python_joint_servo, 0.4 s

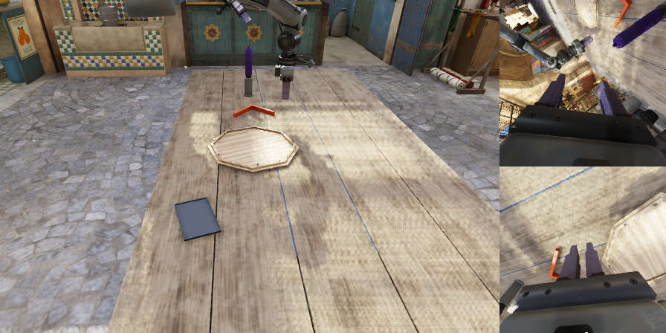R joints 82 53 -105 98 -69 -8 -22, 461 -321 132, 0 0 -100, -41 -91 0, 16. L joints 98 73 -118 123 -10 29 117, 426 127 366, 12 -93 -33, 61 34 -71, 64. Torso joints 480. Base. Camera -60 -1471 595, 26 80 -54, 95 -30 1
right.servo_j([1.432, 0.928, -1.839, 1.710, -1.201, -0.134, -0.382])
right.gripper.move(0.016)
left.servo_j([1.717, 1.280, -2.063, 2.148, -0.175, 0.503, 2.036])
left.gripper.move(0.064)
torso.move(0.480)
base.move(0.000, 0.000, 0.000)

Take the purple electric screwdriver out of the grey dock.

right.servo_j([1.432, 0.929, -1.839, 1.711, -1.201, -0.133, -0.382])
left.servo_j([1.865, 1.121, -2.084, 2.170, -0.437, 0.339, 2.087])
